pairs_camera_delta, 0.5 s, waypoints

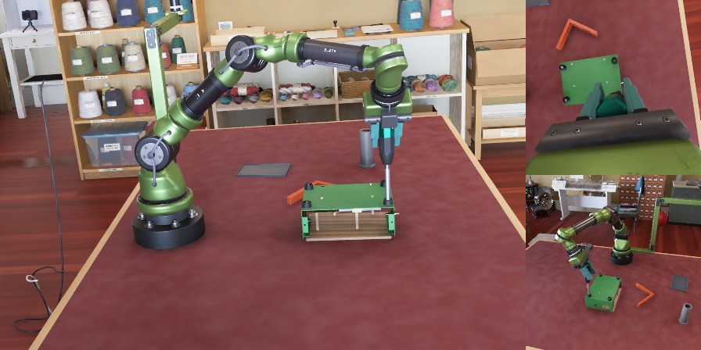R 263 -78 1500, 10 64 76, 99 -6 -8, 36. Camera 680, -8 -94 -34

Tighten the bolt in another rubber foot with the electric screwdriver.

position x=-7 y=-14 z=-5 rotation rx=+0.0 ry=+0.1 rz=+0.1 grip=-10
